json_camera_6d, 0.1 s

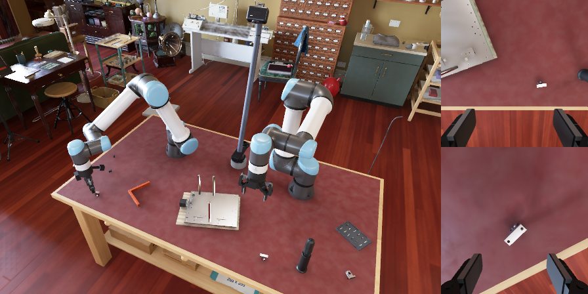R -704 214 1614, -1 77 63, 54 54 -65, 74. L 146 205 1277, -3 80 60, 91 27 -32, 85. Camera 1252, 2 -79 -61
{"right": {"position": [-0.704, 0.214, 1.614], "rotation": [0.841, -0.337, 0.424, 0.541, 0.535, -0.648], "gripper": 0.074}, "left": {"position": [0.146, 0.205, 1.277], "rotation": [0.423, -0.534, 0.732, 0.906, 0.272, -0.325], "gripper": 0.085}}

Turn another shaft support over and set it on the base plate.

{"right": {"position": [-0.703, 0.219, 1.609], "rotation": [0.777, -0.468, 0.420, 0.628, 0.533, -0.567], "gripper": 0.065}, "left": {"position": [0.146, 0.205, 1.278], "rotation": [0.423, -0.534, 0.732, 0.906, 0.272, -0.325], "gripper": 0.085}}
